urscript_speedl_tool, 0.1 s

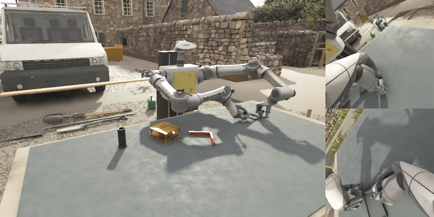R 580 507 1312, 90 33 30, 2 64 -76, 21, tips 15 31 133, 25 69 134, 7 68 134, -11 46 61. L 709 543 1333, 0 100 0, 37 0 -93, 1, tips 18 -38 122, 19 -63 124, 7 -47 80, -11 -43 71. Base. Camera 549, 0 33 94, 100 1 0

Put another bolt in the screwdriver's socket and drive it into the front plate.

speedl(in_tool([0.000, 0.000, 0.000, 0.00, 0.00, 0.00]), a=5) # right
rq_move(241) # right
set_thumb([0.000, 0.000, 0.000]) # right
set_index([0.000, 0.000, 0.000]) # right
set_middle([0.000, 0.000, 0.000]) # right
set_ring([0.000, 0.000, 0.000]) # right
speedl(in_tool([0.000, 0.000, 0.000, 0.00, 0.00, 0.00]), a=5) # left
rq_move(253) # left
set_thumb([0.000, 0.000, 0.000]) # left
set_index([0.000, 0.000, 0.000]) # left
set_middle([0.000, 0.000, 0.000]) # left
set_ring([0.000, 0.000, 0.000]) # left
set_base([0.000, 0.000, 0.00])
